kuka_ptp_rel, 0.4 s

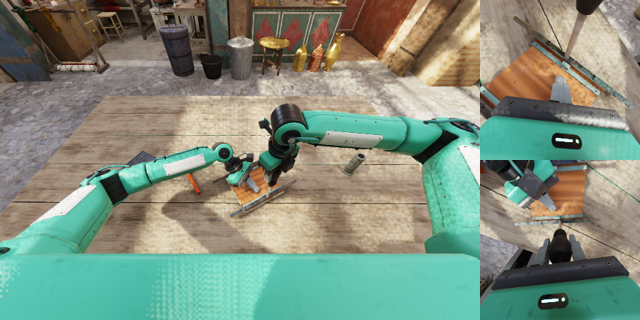R joints 79 37 -82 128 -97 96 54, 420 -107 187, 0 0 -100, 59 -81 0, 38. L joints 52 25 -77 96 95 -64 117, 454 -62 31, -36 -62 -70, -86 50 0, 0. Torso joints 619. Base. Head 0 52. Camera 128 0 643, 61 0 -79, 0 -100 0

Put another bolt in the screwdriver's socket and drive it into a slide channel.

R: PTP_REL {A1 0.55, A2 -0.09, A3 0.50, A4 0.01, A5 0.85, A6 0.41, A7 0.11}
R: GRIP(27.9)
